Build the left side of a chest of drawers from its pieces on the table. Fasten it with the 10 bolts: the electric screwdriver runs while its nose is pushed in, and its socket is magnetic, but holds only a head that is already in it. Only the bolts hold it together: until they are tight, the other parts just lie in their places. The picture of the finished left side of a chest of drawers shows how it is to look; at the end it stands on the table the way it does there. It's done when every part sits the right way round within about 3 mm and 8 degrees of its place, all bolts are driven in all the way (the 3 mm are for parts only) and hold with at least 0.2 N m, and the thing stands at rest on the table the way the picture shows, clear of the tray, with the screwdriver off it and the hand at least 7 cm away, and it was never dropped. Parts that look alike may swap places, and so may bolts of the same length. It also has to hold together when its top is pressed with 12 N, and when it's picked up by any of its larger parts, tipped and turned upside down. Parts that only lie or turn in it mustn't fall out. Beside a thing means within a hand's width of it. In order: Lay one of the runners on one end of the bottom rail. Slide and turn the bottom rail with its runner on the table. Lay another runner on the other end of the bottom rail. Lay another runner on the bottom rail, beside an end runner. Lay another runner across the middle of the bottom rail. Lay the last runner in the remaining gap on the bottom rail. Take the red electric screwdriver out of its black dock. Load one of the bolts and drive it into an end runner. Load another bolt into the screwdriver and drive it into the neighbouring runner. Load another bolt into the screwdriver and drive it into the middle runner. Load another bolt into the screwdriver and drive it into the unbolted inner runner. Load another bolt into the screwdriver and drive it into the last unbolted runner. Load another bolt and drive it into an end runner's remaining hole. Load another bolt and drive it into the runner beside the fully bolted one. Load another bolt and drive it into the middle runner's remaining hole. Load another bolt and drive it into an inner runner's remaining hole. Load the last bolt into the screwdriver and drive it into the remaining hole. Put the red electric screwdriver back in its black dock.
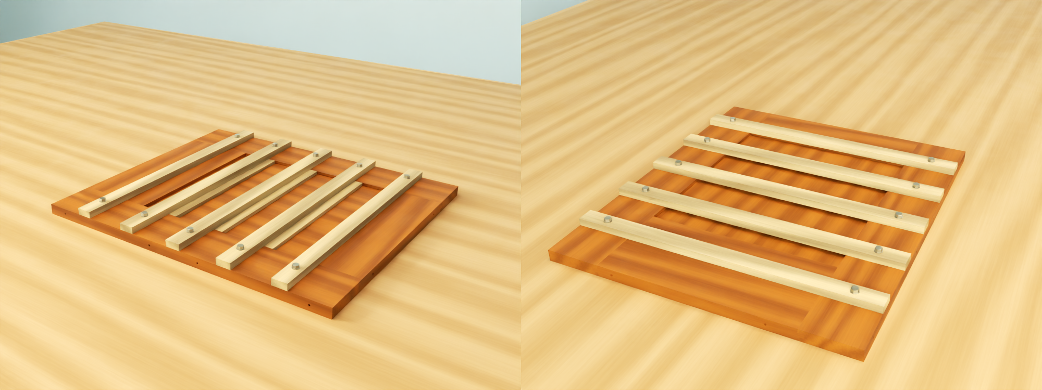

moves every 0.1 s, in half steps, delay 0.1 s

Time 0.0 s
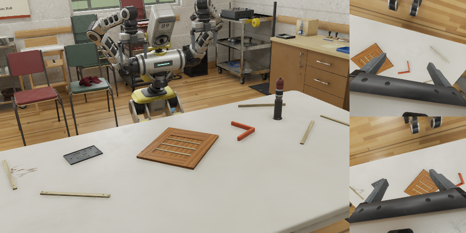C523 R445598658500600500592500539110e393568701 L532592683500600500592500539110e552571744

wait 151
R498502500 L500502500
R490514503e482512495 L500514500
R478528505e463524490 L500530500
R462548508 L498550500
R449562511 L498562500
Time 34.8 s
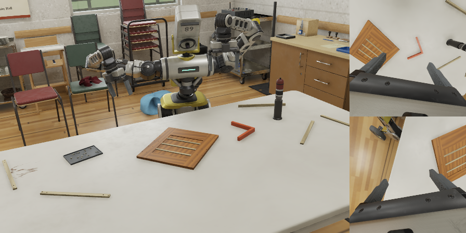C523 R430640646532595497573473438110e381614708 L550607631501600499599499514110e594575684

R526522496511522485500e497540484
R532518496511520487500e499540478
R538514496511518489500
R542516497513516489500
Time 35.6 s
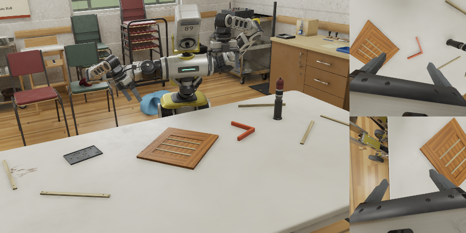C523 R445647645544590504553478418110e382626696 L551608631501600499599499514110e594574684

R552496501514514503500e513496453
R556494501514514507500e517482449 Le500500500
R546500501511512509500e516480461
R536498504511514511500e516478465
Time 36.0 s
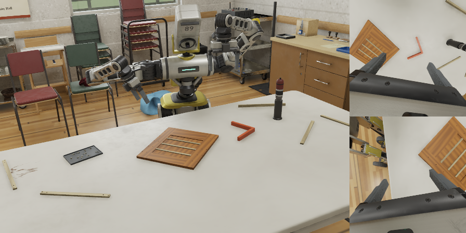C523 R455647645540591508546488412110e385625687 L551608631501600499599499514110e593575684

R532496504509514512500e514472469
R526500504505514514500e515470475 Le498502500
R522500505505514516500e515466477
R516496505503514516500e515466481
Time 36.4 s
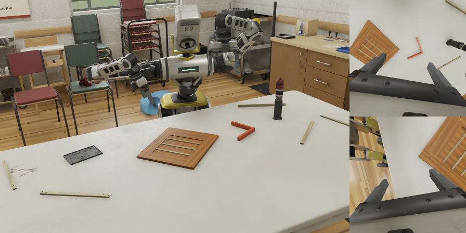C523 R462646646530595509535498407110e389618680 L550607631501600499599499514110e593575684

R512498503503516516500e515462485
R508500504501518516500e513464489
R504498502501518516500e514462493
R500498502499516516500e514462495
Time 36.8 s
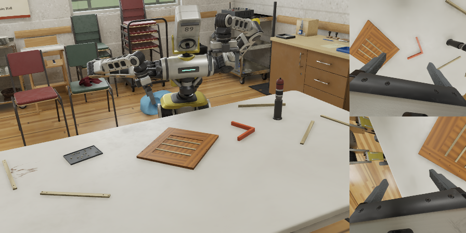C523 R463646647520598507524502403110e392610678 L550607631501600499599499514110e593575684

R498496500499516516500e512466499
R496496500499516514500e512466501
R494496500497516514500e510468503
R492498500497516512500e508470506
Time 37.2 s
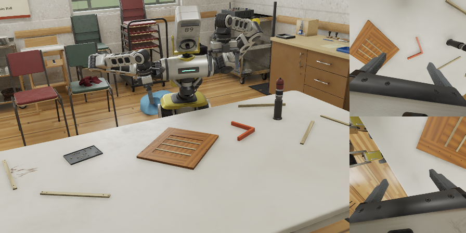C523 R462645647510599504512503401110e394602678 L550607631501600499599499514110e593575684

R492498500497516510500
R492496500497514510500e506478506
R492496500498510508500
R494498498498508506500e504482506
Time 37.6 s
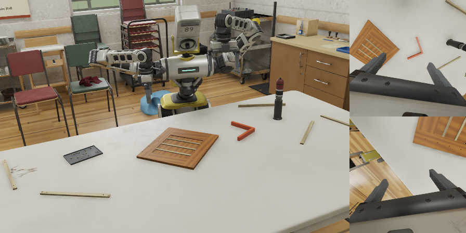C523 R461644647503600501501501400110e396598679 L551607631501600499599499514110e593575684

R494500498498508504500
R496498500498506504500
hold
hold
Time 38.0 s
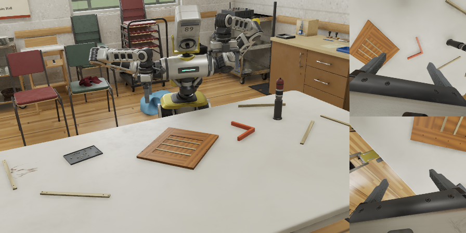C523 R460644647500600500497500400110e396596680 L550608631501600499599499514110e593575684

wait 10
L508504500500494500500
L526514494498482498500
L549526489496466498500
L571536486494448498500
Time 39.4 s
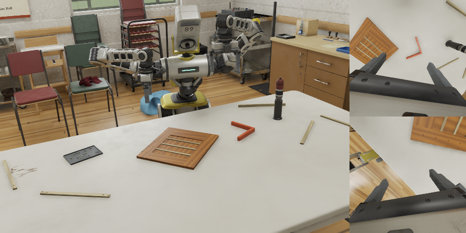C523 R460644647500600500497500400110e396596680 L554610630501600498597499524110e597576686

L587544485492436498500
L593548484492434498500e548514531
L593548484490434499500
L593548482490432499500
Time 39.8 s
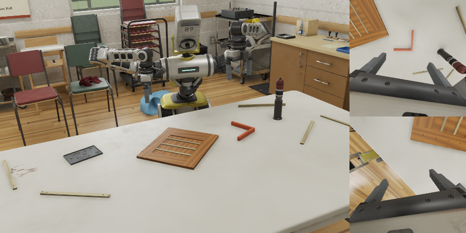C523 R460644647500600500497500400110e396596680 L573620627504600494576501566110e608580692

L595548482490432501500
L595548482490434503500
L595548484488434503500e543536517
L593550482488434503500
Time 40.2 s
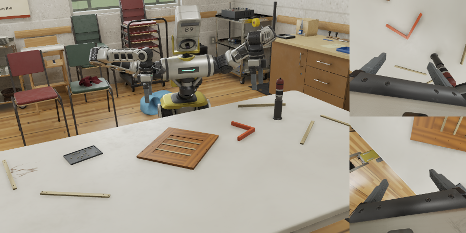C523 R460644647500600500497500400110e396596680 L597631623508599488527509596110e617586696

L593550482486434505500e539546512
L593546486486432505500e539550514
L596546492486432505500e537550518
L598542498484432507500
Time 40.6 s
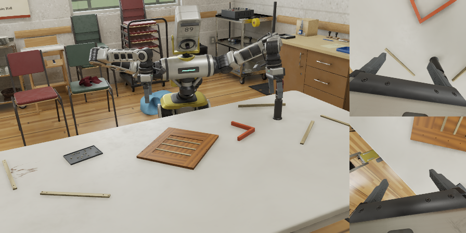C523 R460644647500600500497500400110e396596680 L615641620511598484482518597110e625596699

L598540504483430509460
L599536512483428509460e530542532
L599532520483428509460
L600528526483430511460
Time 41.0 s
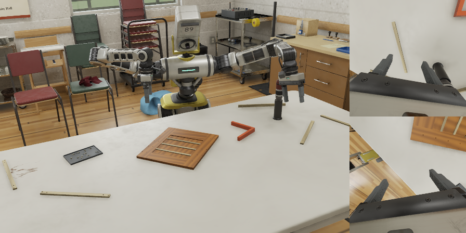C523 R460644647500600500497500400110e396596680 L637649622515596478434526571056e632605707

L600526530481430513500
L598526532481430513500
L596524534481432513500
L594522534479432515500
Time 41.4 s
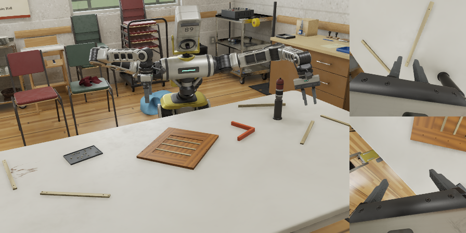C523 R460644647500600500497500400110e396596680 L661656630519594472404524517030e636612715

L596522536479432515500
L598524536479432517500
L592528535477434517500
L582538531479442515500
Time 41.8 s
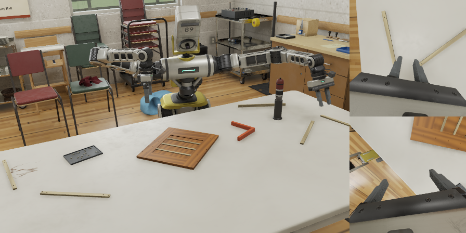C523 R460644647500600500497500400110e396596680 L680660637521592468405511469030e638617720

L564546524485456511500
L535548514492476506500
L510538505
L500518500
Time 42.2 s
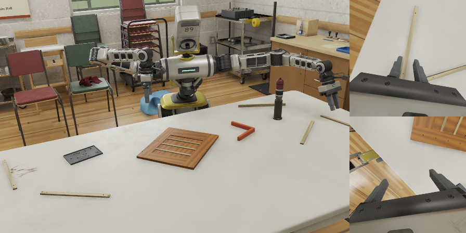C523 R460644647500600500497500400110e396596680 L691670641523591465417500444030e638620721

hold
hold
L500500500
hold
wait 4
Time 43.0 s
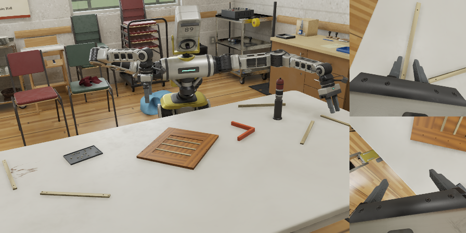C523 R460644647500600500497500400110e396596680 L691672641524591465417501445030e638621721

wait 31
L500506498
L500518498
L500530498
L500536498
L502534498
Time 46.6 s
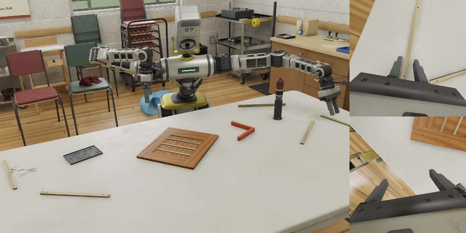C523 R460644647500600500497500400110e396596680 L691677641524591465417501445030e638622720

L500526500
L500518502
L500510500
hold
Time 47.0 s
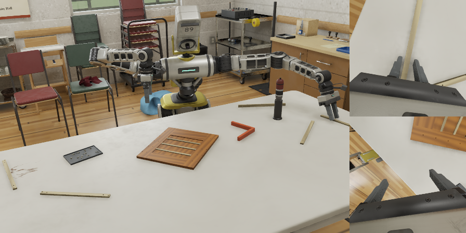C523 R460644647500600500497500400110e396596680 L691681641524591465417500445030e638623720

hold
L500500500500500500470
hold
hold
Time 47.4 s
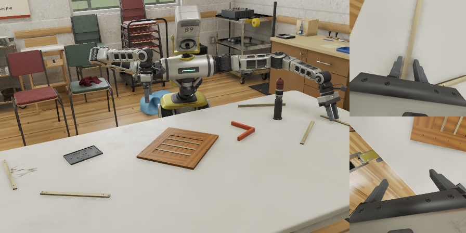C523 R460644647500600500497500400110e396596680 L691682641524591465417500445014e638623719

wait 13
L500498500
L498480500500504500500
L492460500502508500500
L467454490504514500500
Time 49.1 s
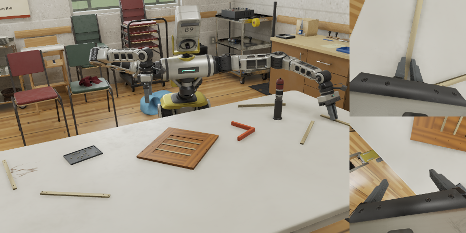C523 R460644647500600500497500400110e396596680 L690677641523591465415501447013e638622720

L437460478506522502500
L416470469508528502500
R502500500500502500500 L406480466508530502500
R512498497500512500500e510484497 L402486466506530502500e497484490
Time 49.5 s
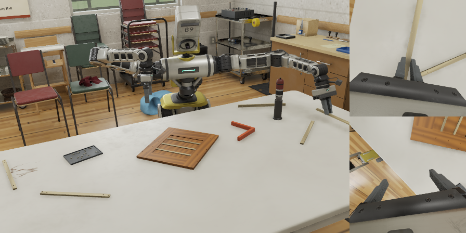C523 R460644647500600500497500400110e396596680 L676671636517593466408503462013e638620720

R526498492500524500500 L402486466506528502500
R543496489500542500500 L402486466504528502500
R559496486500556500460 L400486466504530504500
R569492482500564500460e562448472 L400486468504530504500
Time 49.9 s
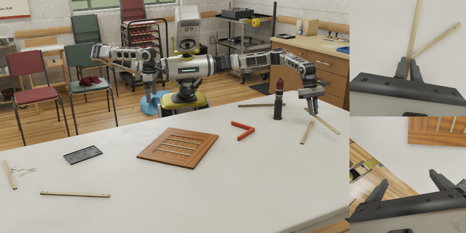C523 R469643644500600500467500405089e404589675 L652667627507594467401503486013e637617716

R573492482500570500460 L400484470502532502500
R573492482498572500462 L400484476502532502500
R573494484498572498500 L399486484502532504500e491482477
R575494481500572498500 L395486494502532504500
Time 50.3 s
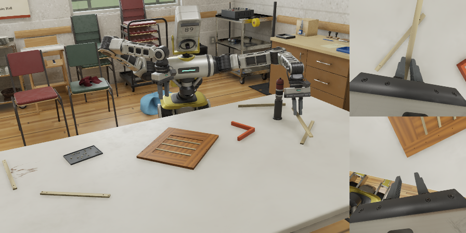C523 R483642641499600500428499430032e420579670 L632664622499595468400502507013e635614711

R575494481500570500500e581462485 L394486504500532504500
R575492481500570500500 L397488514498534504500
R575492481498572500500 L397486524498534504500
R575494479498572498500 L400488536498532504500
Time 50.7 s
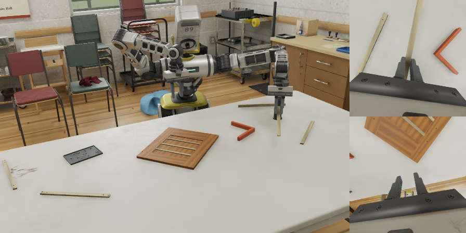C523 R500640637499600500403499478032e438572667 L609661623489595469405500532013e635612710

R575492479498570498500 L404488544498532504500
R573492482500570500500 L405488548496532504500
R573492484500572500500e587492507 L405488548496532504500
R575494481498572498500 L407488548496530504500e496488498
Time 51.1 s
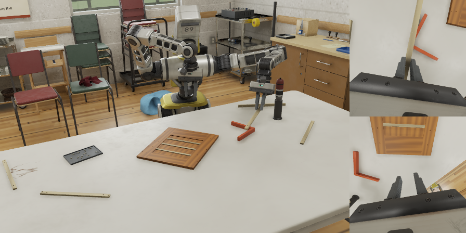C523 R516639633499600501405499531032e457569667 L588659633480594471416499554013e635612711

R573494482498570498500e574514496 L407488548494530504500
R563510484500560500500 L409488546494530504500
R549530489500548500500e547526481 L414488543494530504500
R530544492500530500500 L432492536494524504500
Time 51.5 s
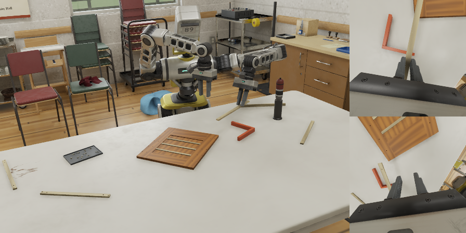C523 R531640629499600500431499572032e471573665 L567656643471592473430500572013e634608709

R512552495500512498500e507522478 L453494525496516502500
R504544498 L477496513498508502500
R500530500
R498516502 L500500500
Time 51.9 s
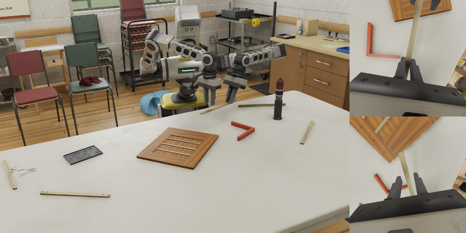C523 R534650629500600500438500578032e472577662 L559655648467591473438501579013e633607708

hold
hold
L500500500
hold
hold
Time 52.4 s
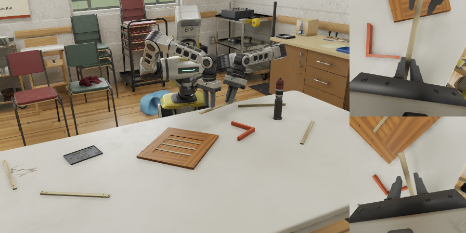C523 R534651629500600500438500578032e472577662 L559655648467590473438501579013e633608708

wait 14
R502506498500502502500
R504516498
R504524498
R502524498
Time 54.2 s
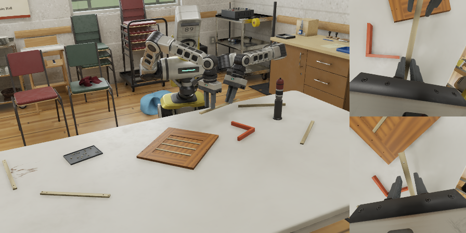C523 R534654628499600500438499579032e473578661 L559655648467591473438501579013e633607708

R500516500
hold
R500502500
R500500500500500500468
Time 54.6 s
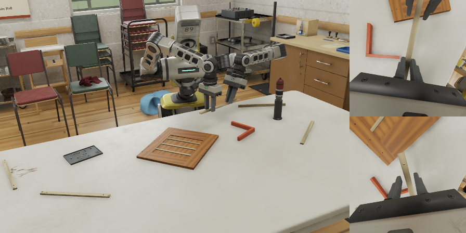C523 R534656628499600500438499579032e474579660 L559655648467590473438501579013e633607708

R500500500
hold
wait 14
L500500500500500500519
hold
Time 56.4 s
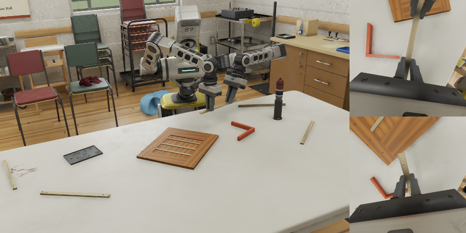C523 R534656628499600500438499579014e474579660 L559655648467590473438501579025e633607708

hold
hold
R498506498500498500500 L502494502
R491522490500490500500 L506478506
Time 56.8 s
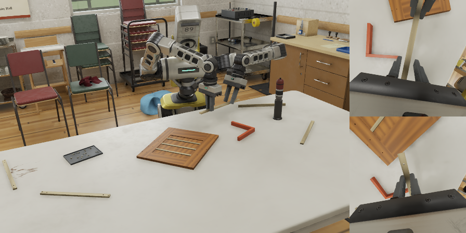C523 R534656628499600500438499578014e474579660 L559655648467591473438501579032e633607708

R485532483500474500500 L517466515500504500500
R484524473500442500500 L534466532502512498500
R486512469500416500500 L549476547502522496503
R486506467500406500500 L556504559502534496500
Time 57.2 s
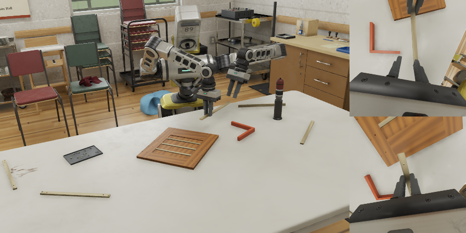C523 R531661623499600500412499548014e470585655 L566648654466591477445501584035e636611716

R486508467500404500500 L558528567502542498495
R486510467500404500500 L558538569502544500500
R484510465500404498500 L558540569502544500500
R484512465500404498500 L560540567502544500500
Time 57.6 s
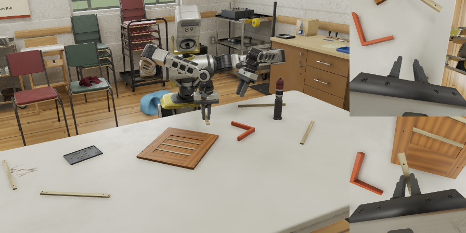C523 R528663615500600500403500477014e466592649 L578655669461591489474501597030e639623733

R484516465500404500500e489530483 L556542563500542502500
R482518465500404500500 L547554553500536502500e490546561
R482526467500410500500 L534562540500526500500
R486546475500434500500 L517552519500514500500
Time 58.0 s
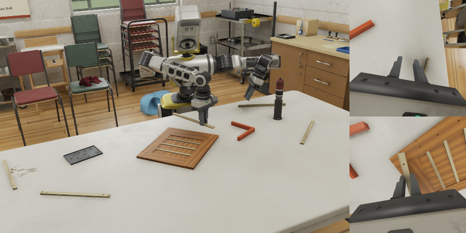C523 R524668608500600500441500419014e463600645 L589666680458591499500501600030e637633746

R493556486500460500500 L506536508502504500500
R498550494500482500500 L502518502
R498534498
R500516500
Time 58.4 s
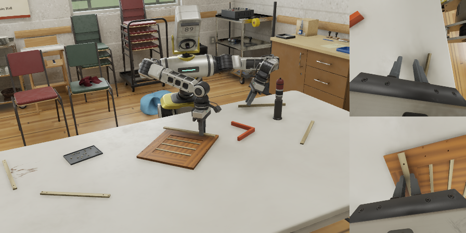C523 R523678606500600500457500410014e463606643 L589671681458591501502500600030e637634748

hold
hold
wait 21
R500502500
R502504500
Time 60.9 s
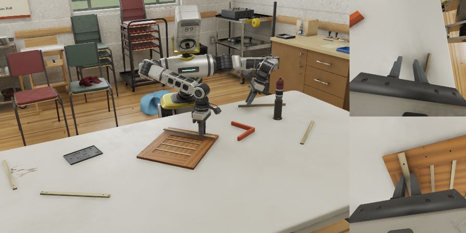C523 R523679606500600500457500410014e463606643 L589671681458591501502500600030e637634748

R504504500
R504504498
R502506498
R500506500
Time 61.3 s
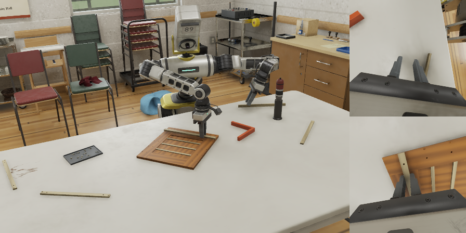C523 R524680605500600500457500410014e464607643 L589671681458591501502500600030e637634748

R500504500500498498500
hold
hold
R500502500498500500500
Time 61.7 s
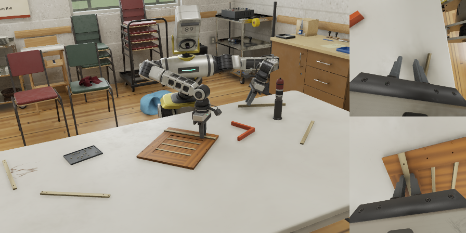C523 R524680606501600500457501410014e464608643 L589671681458591501502500600030e637634748

hold
hold
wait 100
R500502500500500500514
hold
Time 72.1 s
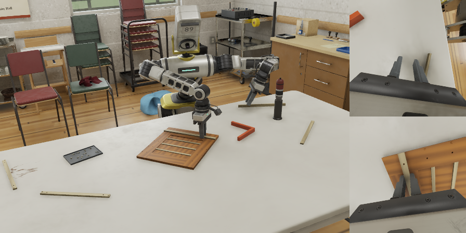C523 R523680606500600499457500410014e464607643 L589671681458591501502500600030e637634748

hold
hold
R500492500 L502496500
R498472500 L512484503
